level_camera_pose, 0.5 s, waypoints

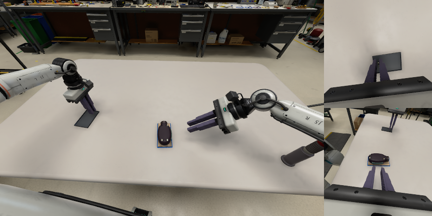R 123 437 298, -74 67 9, 12 0 99, 20. L -384 504 448, 0 100 -1, -19 -1 -98, 10. Base. Head 12 47. Camera 533, 0 73 68, 100 0 0
R531609324426567509512500599020 L404626362500600499481499402010 B500500500 E500500

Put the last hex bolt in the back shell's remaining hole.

R531609324427568508511500599020 L404629362500600499482499402010 E499500
